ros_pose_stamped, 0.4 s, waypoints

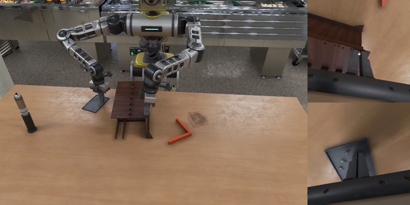R 300 -288 15, 0 0 -100, 37 93 0, 2. L 580 18 170, 3 -17 -99, 99 15 0, 6. Base. Camera 1437 143 888, -79 -8 -61, -9 100 -1
right_pose: {position: {x: 0.3001, y: -0.2882, z: 0.0150}, orientation: {x: -0.189, y: -0.982, z: 0.000, w: 0.001}}
right_gripper: {position: 0.0016}
left_pose: {position: {x: 0.5802, y: 0.0181, z: 0.1695}, orientation: {x: 0.649, y: 0.756, z: -0.054, w: 0.065}}
left_gripper: {position: 0.0060}
base: {forward: 0.0000, left: 0.0000, turn_left: 0.000}

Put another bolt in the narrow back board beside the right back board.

right_pose: {position: {x: 0.3016, y: -0.2881, z: 0.0328}, orientation: {x: -0.208, y: -0.978, z: -0.002, w: 0.004}}
right_gripper: {position: 0.0002}
left_pose: {position: {x: 0.5803, y: 0.0179, z: 0.1694}, orientation: {x: 0.648, y: 0.757, z: -0.054, w: 0.064}}
left_gripper: {position: 0.0210}
